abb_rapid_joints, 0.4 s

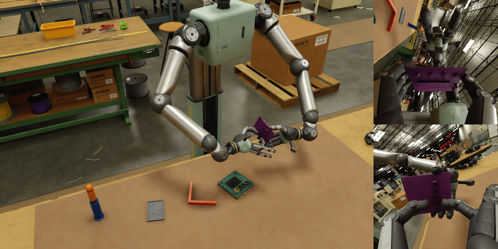R joints 31 49 -57 79 -38 56 137, 497 -121 266, 4 100 -1, 91 -4 -41, 21, tips 0 -20 129, 23 100 131, 0 19 131, -23 102 129. L joints 52 13 -92 43 -16 82 -123, 504 -87 256, -34 -92 17, 37 4 93, 99, tips 0 61 145, 23 -53 147, 0 -56 147, -23 -58 147. Torso joints 894. Base. Camera 1294 -1003 1190, -69 42 -59, 55 84 -5
T_ROB_R: MoveAbsJ [31.3,49.1,-56.9,79.4,-38.5,55.7,137.2], vmax, fine, tool0;
T_ROB_R: g_MoveTo 21.4;
T_ROB_R: Set_thumb [0.0,-20.5,128.8];
T_ROB_R: Set_index [23.0,100.1,131.4];
T_ROB_R: Set_middle [0.0,18.7,130.6];
T_ROB_R: Set_ring [-23.0,102.4,129.3];
T_ROB_L: MoveAbsJ [52.5,12.7,-92.0,43.2,-16.5,81.5,-122.9], vmax, fine, tool0;
T_ROB_L: g_MoveTo 99.5;
T_ROB_L: Set_thumb [0.0,61.1,145.1];
T_ROB_L: Set_index [23.0,-52.6,147.0];
T_ROB_L: Set_middle [0.0,-56.1,146.9];
T_ROB_L: Set_ring [-23.0,-58.1,147.0];
Set_torso [893.7];
Set_base [0.0,0.0,0.0];

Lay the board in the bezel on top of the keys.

T_ROB_R: MoveAbsJ [32.5,48.1,-58.4,77.9,-38.7,56.8,135.5], vmax, fine, tool0;
T_ROB_R: g_MoveTo 21.6;
T_ROB_R: Set_thumb [0.0,-20.3,129.0];
T_ROB_R: Set_index [23.0,102.8,128.8];
T_ROB_R: Set_middle [0.0,18.9,130.7];
T_ROB_R: Set_ring [-23.0,102.5,129.2];
T_ROB_L: MoveAbsJ [52.4,12.7,-92.0,43.1,-16.5,81.6,-122.9], vmax, fine, tool0;
T_ROB_L: g_MoveTo 84.8;
T_ROB_L: Set_thumb [0.0,50.7,146.3];
T_ROB_L: Set_index [23.0,-51.6,147.0];
T_ROB_L: Set_middle [0.0,-49.4,147.6];
T_ROB_L: Set_ring [-23.0,-49.1,148.0];
